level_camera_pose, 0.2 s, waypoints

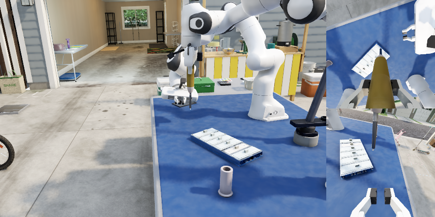R 81 417 1306, 6 38 -92, -98 -16 -12, 13. L 120 224 1185, -1 100 1, 21 -1 98, 35. Camera 1322, -1 33 95, 100 3 0
R520604577506538408402484488013 L530556546499600501521499598035

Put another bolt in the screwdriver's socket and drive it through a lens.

R517607590505551414407470477012 L541561542499600500521500598025
